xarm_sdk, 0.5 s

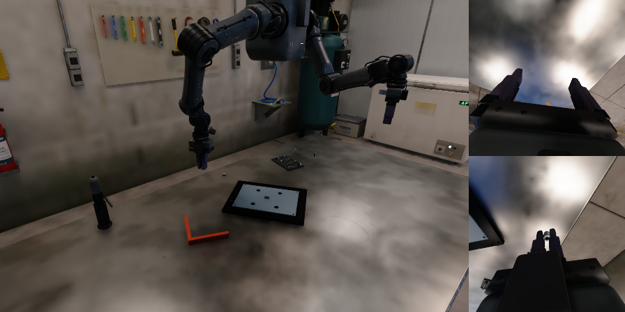R -148 -423 89, 0 0 -100, -97 -24 0, 13. L 505 -20 296, 0 1 -100, 1 100 1, 94. Base. Camera 541 -1264 608, -48 78 -40, 85 52 -1
right.set_servo_cartesian([-147.7, -422.7, 89.4, 179.8, -0.1, -76.3])
right.set_gripper_position(117)
left.set_servo_cartesian([504.6, -19.6, 296.2, 179.7, -0.2, 179.6])
left.set_gripper_position(850)
base.move(0.0, 0.0, 0.0)

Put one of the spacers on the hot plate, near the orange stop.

right.set_servo_cartesian([-147.7, -422.0, 116.5, 180.0, -0.1, -76.3])
right.set_gripper_position(0)
left.set_servo_cartesian([504.5, -19.6, 296.3, 179.7, -0.2, 179.6])
base.move(0.0, -0.2, 0.0)
